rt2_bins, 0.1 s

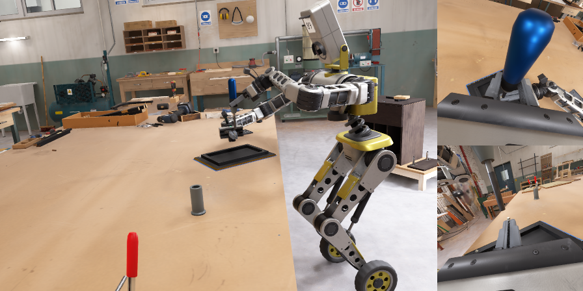R 529 -29 101, 9 100 0, 100 -9 -1, 2. L 523 -24 253, 77 -36 -53, -42 -91 0, 34. Base. Camera 937 1622 521, -19 -95 -26, -97 22 -8

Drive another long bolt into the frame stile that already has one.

0 128 128 128 128 128 128 245 128 128 128 128 128 128 198 128 128 128
